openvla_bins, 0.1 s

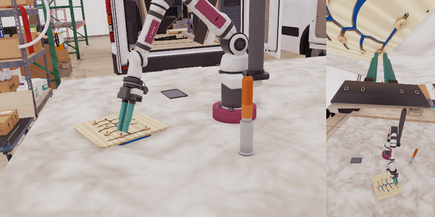R -136 67 1089, -20 98 -9, 82 12 -56, 13. Camera 443, -6 -95 -31

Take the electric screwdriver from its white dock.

134 121 124 128 124 124 43
